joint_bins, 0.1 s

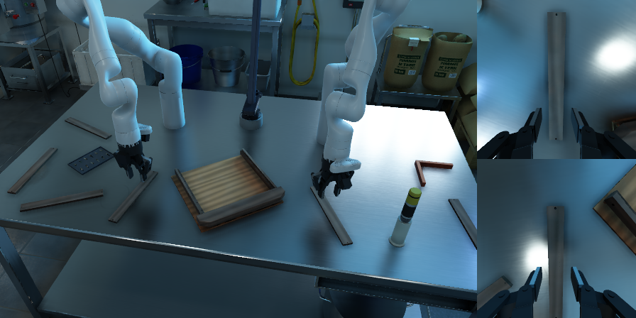R joints -29 46 -50 105 45 51 128, 497 -312 75, 0 0 -100, 16 99 0, 44. L joints -18 35 -25 112 23 38 134, 465 330 78, 0 0 -100, 41 -91 0, 45. Camera 1415 218 914, -78 -15 -61, -19 98 0

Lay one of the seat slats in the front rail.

129 130 130 129 131 125 126 131 129 131 130 129 130 124 126 133
